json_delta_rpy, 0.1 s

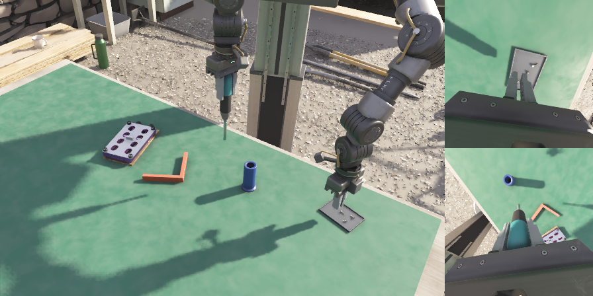R 405 -89 314, 1 0 -100, 83 -56 1, 33. L 494 278 56, 0 0 -100, -82 57 0, 8. Base. Camera 1385 147 926, -76 -19 -63, -25 97 2

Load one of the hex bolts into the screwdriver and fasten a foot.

{"right": {"position": {"x": -6.8, "y": -15.9, "z": -0.5}, "rotation": {"roll": 0.2, "pitch": 0.4, "yaw": -1.5}, "grip": 0.00}, "left": {"grip": 0.08}}
